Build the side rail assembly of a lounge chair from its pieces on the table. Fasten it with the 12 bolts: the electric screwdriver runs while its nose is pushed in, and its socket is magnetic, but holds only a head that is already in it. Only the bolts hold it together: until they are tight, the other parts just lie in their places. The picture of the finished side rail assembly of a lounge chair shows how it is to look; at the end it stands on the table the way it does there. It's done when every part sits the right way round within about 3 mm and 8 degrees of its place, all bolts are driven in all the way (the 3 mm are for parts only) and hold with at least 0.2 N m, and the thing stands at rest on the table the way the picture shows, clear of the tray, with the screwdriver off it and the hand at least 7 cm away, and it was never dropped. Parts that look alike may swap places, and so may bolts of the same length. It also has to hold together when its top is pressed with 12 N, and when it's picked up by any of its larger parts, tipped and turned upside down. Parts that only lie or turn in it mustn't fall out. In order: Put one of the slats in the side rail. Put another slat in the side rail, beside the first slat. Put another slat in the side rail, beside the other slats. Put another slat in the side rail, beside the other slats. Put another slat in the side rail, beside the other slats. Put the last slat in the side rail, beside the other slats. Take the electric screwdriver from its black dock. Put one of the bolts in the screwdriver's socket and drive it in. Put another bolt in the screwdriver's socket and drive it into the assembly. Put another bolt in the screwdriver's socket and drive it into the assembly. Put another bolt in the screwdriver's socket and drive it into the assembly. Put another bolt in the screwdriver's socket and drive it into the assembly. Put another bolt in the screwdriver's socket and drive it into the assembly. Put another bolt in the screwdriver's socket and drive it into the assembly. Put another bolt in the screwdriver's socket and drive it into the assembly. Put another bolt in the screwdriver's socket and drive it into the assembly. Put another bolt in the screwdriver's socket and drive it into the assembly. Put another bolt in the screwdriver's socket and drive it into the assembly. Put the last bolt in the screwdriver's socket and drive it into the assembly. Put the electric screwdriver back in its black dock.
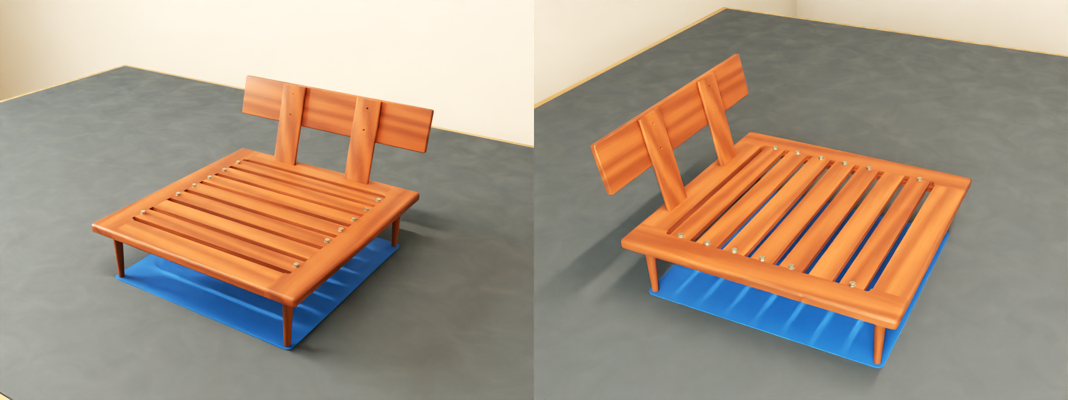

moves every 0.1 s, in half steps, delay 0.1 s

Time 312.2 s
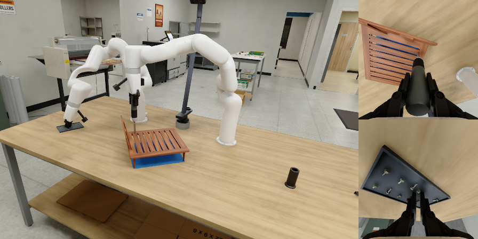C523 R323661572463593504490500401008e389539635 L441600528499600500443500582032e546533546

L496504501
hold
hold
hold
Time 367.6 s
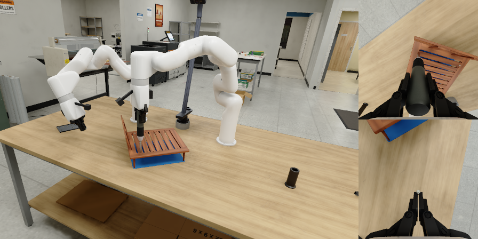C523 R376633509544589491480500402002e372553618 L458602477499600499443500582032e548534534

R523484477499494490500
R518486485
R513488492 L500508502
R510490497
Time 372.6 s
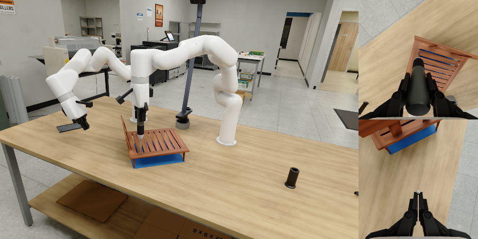C523 R382629504550586492483501401002e371555613 L458598477499600500442500581032e548534534

L505422495509488509500
L505414495512484513500
L503414494514480516500
L494426497515478520500
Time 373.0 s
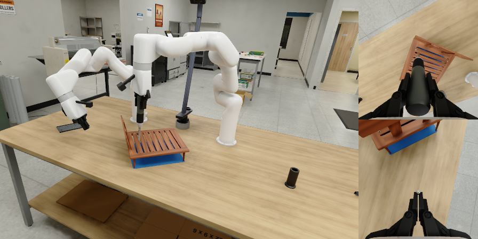C523 R382629504550586492483501401002e371555613 L458582476492600506435490575032e550534533

L482442504515476522500
L470462518515474522500
L461478525513474522500
L446502535513476522500
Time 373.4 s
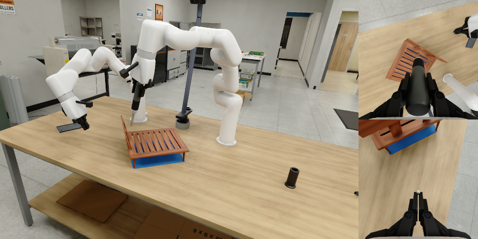C523 R382629504550586492483501401002e371555613 L455570477475596514425471560032e553533532

L433522543511476525500
L426534552509476525500
L427536554507476525500
L430536550507478523500
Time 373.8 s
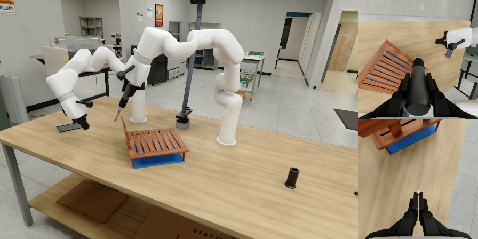C523 R382629504550586492483501401002e371555613 L441574486456588516422454543032e556531537

L433540543505482522500
L444540534502486516500
L453534526502488512500
L464526519501492510500
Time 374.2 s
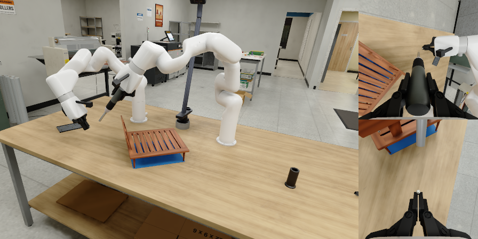C523 R382629504550586492483501401002e371555613 L427582495441580512425441530032e555530540

L473522512501496506500
L484514504
L490506501500500502500
L494500501
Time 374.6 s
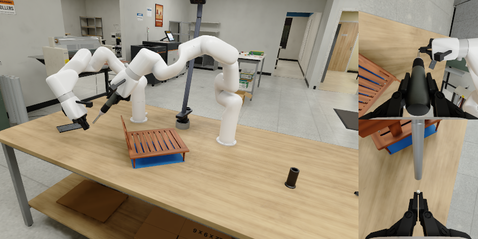C523 R382629504550586492483501401002e371555613 L421588498438578510426438526032e552531539

hold
hold
hold
hold
hold
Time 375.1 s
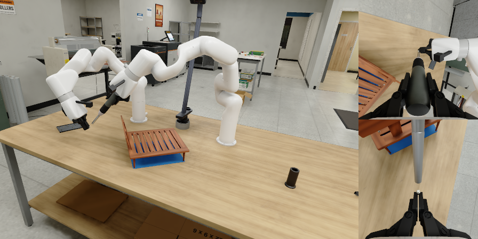C523 R382629504550586492483501401002e371555613 L420588498438577510427437526032e551532539

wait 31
R500498500
R504494499
R508488499
R512484498
R510484499
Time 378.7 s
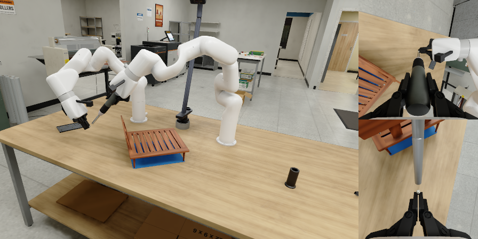C523 R383627504550586492483501401002e371555613 L420588498438577510427437526032e551532539

R508486499
R508490499
R506492499
R504494499
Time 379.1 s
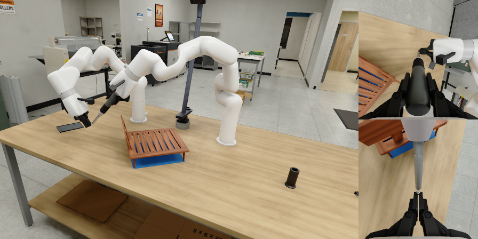C523 R385625504550586492483501401002e372553613 L420588498438577510427437526032e551532539

R502494500
R502496500
R504496499
hold
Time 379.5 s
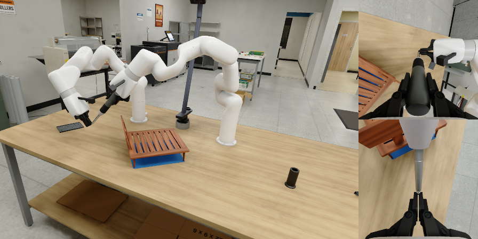C523 R386624504550586492483501401002e372553613 L420588498437577510427437526032e552532539

R506500499
hold
R506502497
R504500497501500504500
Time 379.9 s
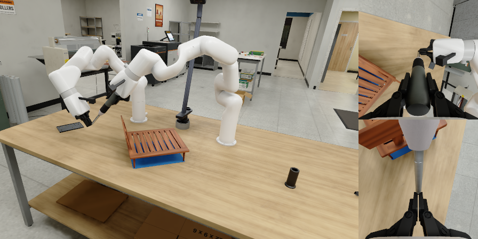C523 R387624504549587492483501401002e372553613 L420588498438577510427437526032e552532539

R504498499501500510500e518480496
R502496500502500516500 L498498502494506503500
R502496500502498516500 L498498502484518504500
R500496500502498514500 L498498502479528507500
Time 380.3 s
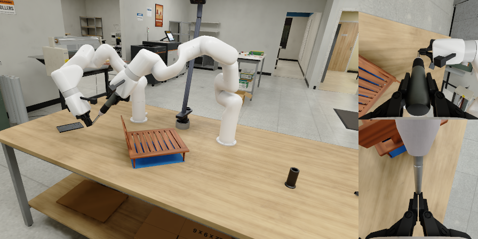C523 R387623504544590493483500402002e375549613 L420588498438578510427438528032e551532539

R498496500501500510500 L498496500477530507500
R500496500 L498496502476530505500
R500498500500500502500 L498496502476528505500
L498498500477528507500
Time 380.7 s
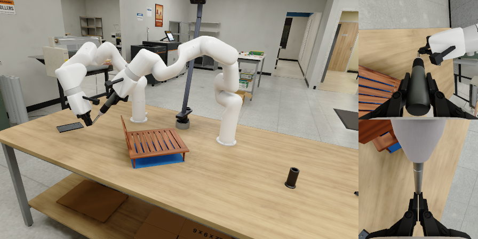C523 R387623504536593494483500401002e378547612 L420588498438578510437443554032e552532539

L500498500479528507500
L498496502476530505500
L498496502476530505500
L498498502476530505500
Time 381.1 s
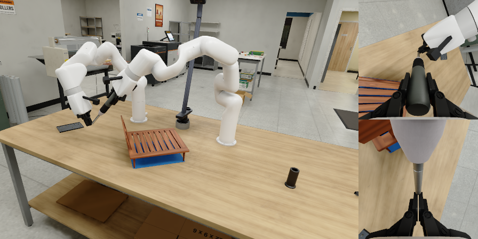C523 R387623504536593494483500401002e378546612 L420588498437577509453453575032e552532538

R500500500 L500498500477530507500
R500500500501500504500 L500498500479530507500e499500504
R500498500503500508500 L500496500478528505500
R498496500503500510500 L498494502476528505500
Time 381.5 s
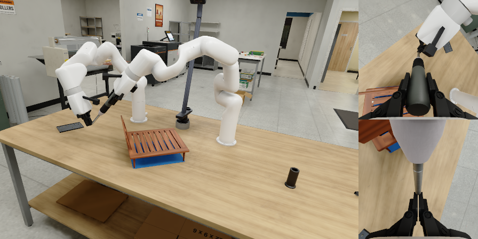C523 R387623504535594494483500401002e379546612 L420588498437577510473467590032e552532538

R498498500 L500496502476530505500
L500500498485524506500
L500498498494510503500
hold
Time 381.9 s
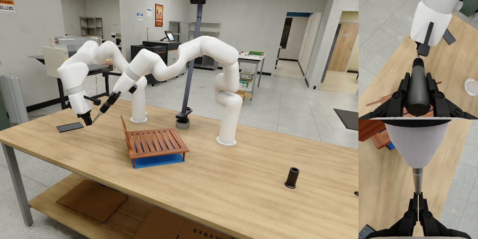C523 R387622504531595495483501401002e380545611 L420588498437577510494482598032e552532538

hold
hold
hold
hold
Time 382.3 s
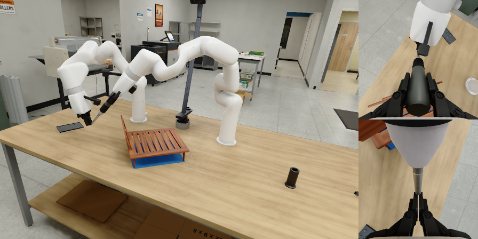C523 R387622504531595495483501401002e380545611 L420588498437577510494482598032e552532538

hold
hold
hold
hold
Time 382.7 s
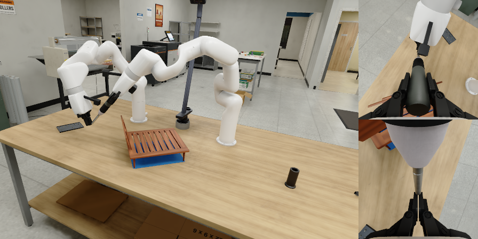C523 R387622504531595496483501401002e380545611 L420587498437577510494482598032e552532538

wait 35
R500502500498500500514
R500502500498500500503
hold
hold
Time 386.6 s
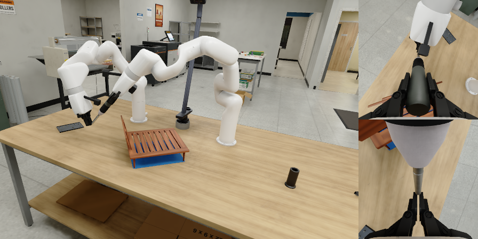C523 R387623504531595495483500401009e380545612 L420587498437577510494482598032e552532538

L502498500
hold
R498502500 L502496500
R496506503 L504492499
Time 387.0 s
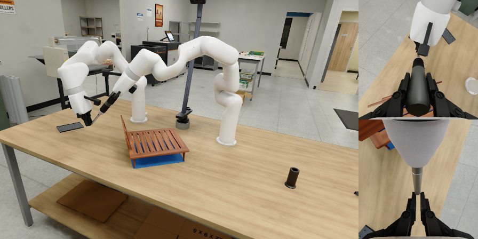C523 R387623504531595495483500401008e380545612 L420587498437577510494482598032e552532538

R491510505502502502500 L510488497
R482514515503504504500 L521482493500498498500
R471518524501504506500 L531478488499496494500
R458522536501508508500 L543472486497494492500
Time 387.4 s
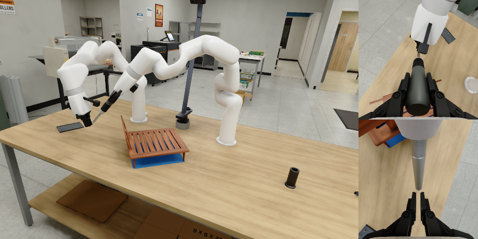C523 R385625505530595495482501402008e380545612 L422585498437577510494482598032e554531539

R454524547502510512500 L554470485498492488500
R447524559504514516500 L566464479498488486500
R444524568504516518500 L575458474498486482500
R443524572504518518500e539470537 L583458471499486480500
